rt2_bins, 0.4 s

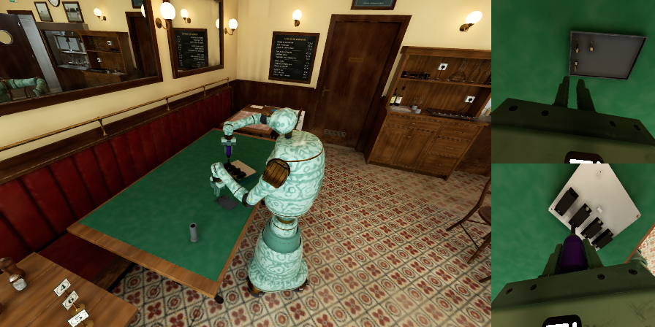R 552 -251 222, 0 0 -100, -87 -50 0, 37. L 479 84 71, 6 2 -100, -89 45 -4, 15. Base. Camera -81 1052 996, 30 -80 -52, -93 -37 4

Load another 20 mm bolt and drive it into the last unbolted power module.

0 128 128 128 128 128 128 192 128 129 115 124 138 157 220 128 128 128
